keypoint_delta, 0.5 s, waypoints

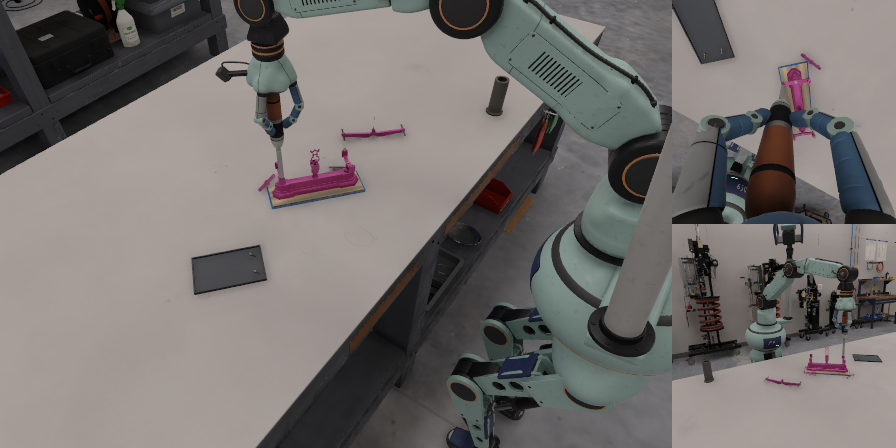R -124 608 863, 2 100 -2, 44 1 90, 22, tips 0 -25 145, 15 7 144, -14 6 144. Base. Camera 836, 0 73 69, 100 1 0

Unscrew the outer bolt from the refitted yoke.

R497500497530500520470500494t499530483i481482484m524478478
